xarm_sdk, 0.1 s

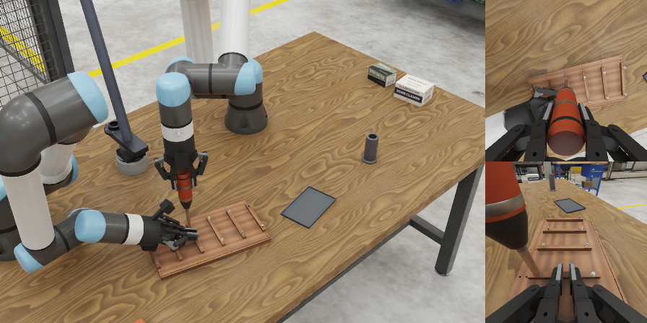R 395 -69 43, 24 84 -49, 96 -28 0, 10. L 356 -41 187, 1 -1 -100, 50 87 0, 37. Camera 1312 -627 1140, -60 49 -63, 65 76 -2
right.set_servo_cartesian([394.9, -69.1, 43.0, -179.6, -60.5, 73.7])
right.set_gripper_position(100)
left.set_servo_cartesian([356.1, -40.6, 186.8, -179.9, 0.9, 150.2])
left.set_gripper_position(372)

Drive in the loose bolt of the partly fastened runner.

right.set_servo_cartesian([394.8, -68.9, 40.0, -179.2, -60.0, 73.3])
right.set_gripper_position(106)
left.set_servo_cartesian([355.5, -40.1, 180.6, -179.8, 1.0, 150.1])
left.set_gripper_position(0)
